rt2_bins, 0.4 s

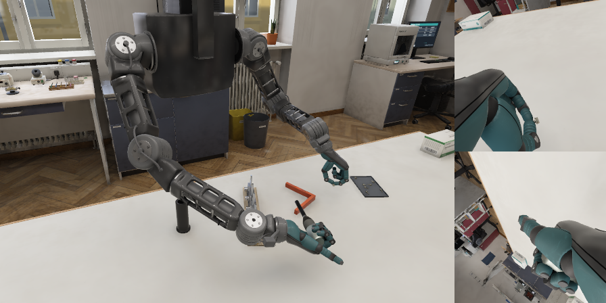R 687 55 180, 40 77 50, 36 37 -86, 0, tips 65 95 80, 21 34 68, 4 31 61, -11 33 67. L 459 346 72, 12 -19 -98, -77 -64 3, 0, tips 18 -40 106, 19 -54 108, 6 -44 68, -10 -42 61. Base. Camera 997 -493 685, -74 49 -46, 55 84 1

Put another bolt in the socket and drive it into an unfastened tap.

0 128 128 128 128 128 128 255 128 128 128 128 128 128 128 128 128 128 128 128 129 57 140 115 110 148 255 128 128 128 128 128 128 128 128 128 128 128 128 128 128 128
